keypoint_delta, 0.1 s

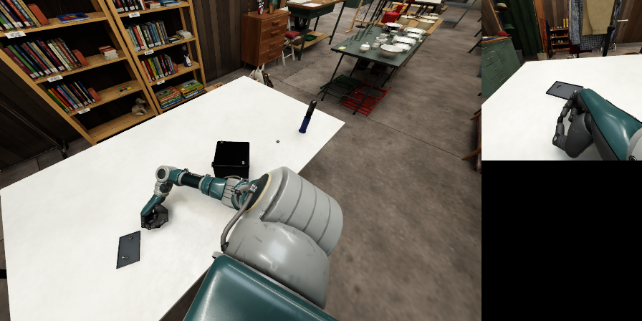R -340 693 188, 25 76 -60, -89 -7 -45, 5, tips 17 31 107, 18 58 108, 7 44 70, -10 40 63, -21 39 56. Base. Head -64 52. Camera 714, 0 79 61, 100 0 0

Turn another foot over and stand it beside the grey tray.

R487514495504498499513498502t500501499i500497499m500500500r500500500l500500501 B500500500
